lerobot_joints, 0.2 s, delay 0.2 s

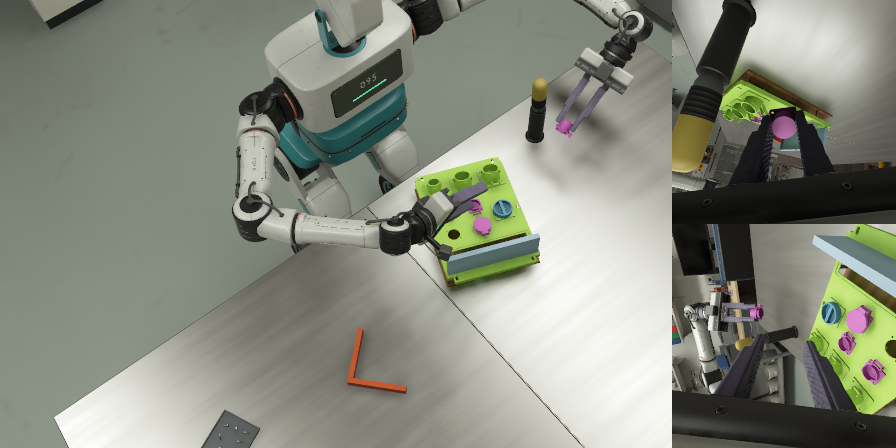R joints 100 37 -97 81 -24 58 33, 512 7 207, -10 89 -44, -18 -46 -87, 49. L joints 114 73 -115 78 -32 84 -63, 468 336 147, 6 -77 -63, 90 31 -30, 28. Torso joints 208. Base. Camera 1211 -631 1663, -49 21 -85, 58 80 -14
{"right_j1.pos": 100.1, "right_j2.pos": 37.4, "right_j3.pos": -96.6, "right_j4.pos": 81.1, "right_j5.pos": -24.5, "right_j6.pos": 57.9, "right_j7.pos": 32.7, "right_grip.pos": 38, "left_j1.pos": 114.4, "left_j2.pos": 73.1, "left_j3.pos": -115.1, "left_j4.pos": 77.8, "left_j5.pos": -32.4, "left_j6.pos": 83.9, "left_j7.pos": -62.8, "left_grip.pos": 22, "t1.pos": 207.8, "forward.pos": 0.0, "left.pos": 0.0, "turn_left.pos": 0.0}

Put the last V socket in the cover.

{"right_j1.pos": 83.8, "right_j2.pos": 25.8, "right_j3.pos": -83.3, "right_j4.pos": 69.5, "right_j5.pos": -15.3, "right_j6.pos": 52.8, "right_j7.pos": 14.2, "right_grip.pos": 38, "left_j1.pos": 102.1, "left_j2.pos": 66.9, "left_j3.pos": -109.0, "left_j4.pos": 76.8, "left_j5.pos": -9.7, "left_j6.pos": 75.3, "left_j7.pos": -78.1, "left_grip.pos": 13, "t1.pos": 206.9, "forward.pos": 0.0, "left.pos": 0.1, "turn_left.pos": 0.0}
